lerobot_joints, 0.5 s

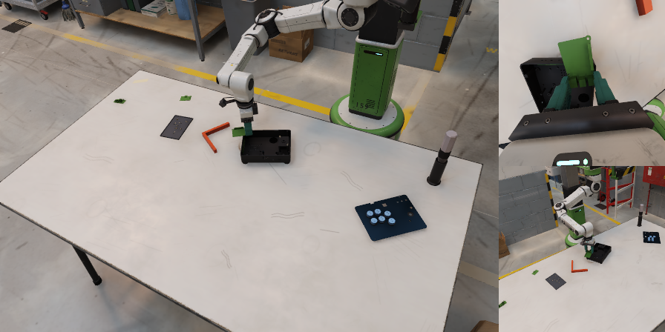R joints 96 74 -102 97 -108 80 59, 652 -301 845, 0 0 -100, -82 -57 -1, 43. Torso joints 446. Base. Camera 1645 388 1897, -56 -40 -73, -50 86 -9
{"j1.pos": 95.8, "j2.pos": 73.6, "j3.pos": -102.0, "j4.pos": 97.0, "j5.pos": -107.9, "j6.pos": 80.4, "j7.pos": 59.3, "grip.pos": 46, "t1.pos": 445.8, "forward.pos": 0.0, "left.pos": 0.0, "turn_left.pos": 0.0}

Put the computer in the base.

{"j1.pos": 92.0, "j2.pos": 70.4, "j3.pos": -101.8, "j4.pos": 104.8, "j5.pos": -111.8, "j6.pos": 84.1, "j7.pos": 80.1, "grip.pos": 36, "t1.pos": 445.1, "forward.pos": 0.0, "left.pos": 0.0, "turn_left.pos": 0.0}
